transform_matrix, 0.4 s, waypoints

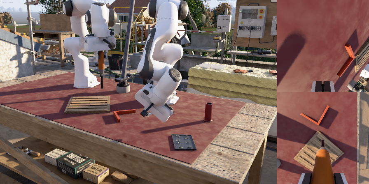R 447 179 1099, 0 2 -100, 99 -17 0, 34. L 489 510 844, -11 -57 -81, 13 -82 56, 2. Camera 1625 1196 1341, -80 -52 -28, -55 84 1
right matrix: 0.166 0.986 0.000 0.447 0.986 -0.166 0.018 0.179 0.017 -0.003 -1.000 1.099; gripper: 0.034
left matrix: 0.986 0.132 -0.106 0.489 0.048 -0.817 -0.574 0.510 -0.163 0.561 -0.812 0.844; gripper: 0.002

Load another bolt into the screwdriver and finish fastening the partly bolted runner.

right matrix: 0.167 0.986 0.001 0.450 0.986 -0.167 0.021 0.189 0.021 -0.002 -1.000 1.099; gripper: 0.025
left matrix: 0.845 0.516 -0.141 0.479 0.251 -0.615 -0.747 0.425 -0.473 0.596 -0.649 0.856; gripper: 0.000
